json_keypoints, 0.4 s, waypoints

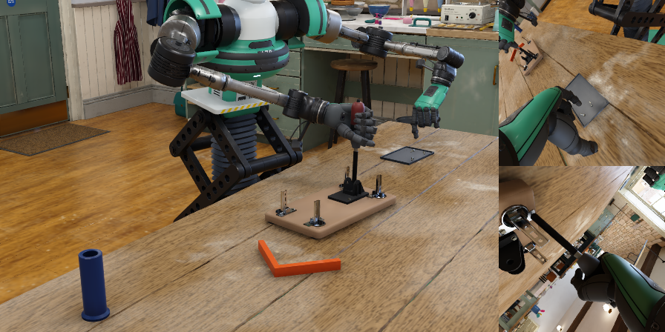R 606 -80 162, 98 -19 -10, 16 96 -22, 0, tips 36 63 103, 20 36 70, 5 35 70, -9 30 67, -21 29 65. L 436 370 69, 2 18 -98, 7 98 18, 51, tips 15 -2 125, 15 -92 125, 6 -43 74, -10 -41 66, -21 -39 60. Base. Camera 1612 -1289 594, -73 60 -31, 64 77 -1
{"right": {"points": [489.2, -57.5, 173.8, 604.8, -89.6, 164.5, 608.1, -70.4, 160.2], "thumb": [35.5, 63.0, 102.8], "index": [20.1, 36.3, 70.0], "middle": [5.0, 35.0, 70.0], "ring": [-9.1, 30.4, 66.7], "little": [-21.5, 28.6, 65.0]}, "left": {"points": [434.0, 348.5, 187.0, 438.6, 405.1, 75.5, 433.6, 335.4, 62.5], "thumb": [14.8, -1.7, 124.7], "index": [15.0, -92.3, 125.5], "middle": [6.5, -43.4, 73.8], "ring": [-9.5, -40.6, 65.9], "little": [-20.8, -39.0, 59.6]}, "base": [0.0, 0.0, 0.000]}

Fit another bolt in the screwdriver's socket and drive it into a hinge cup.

{"right": {"points": [488.9, -57.5, 165.8, 604.6, -90.0, 158.1, 608.0, -70.7, 153.7], "thumb": [34.6, 65.0, 101.7], "index": [21.4, 43.5, 56.0], "middle": [5.4, 41.9, 56.2], "ring": [-10.0, 39.5, 49.8], "little": [-22.3, 38.9, 47.2]}, "left": {"points": [434.9, 348.4, 186.6, 439.4, 405.2, 75.1, 434.4, 335.2, 62.1], "thumb": [14.6, -1.6, 124.7], "index": [15.0, -92.2, 125.5], "middle": [6.5, -43.5, 73.3], "ring": [-9.6, -40.8, 65.0], "little": [-20.6, -39.0, 59.8]}, "base": [0.0, 0.2, 0.000]}
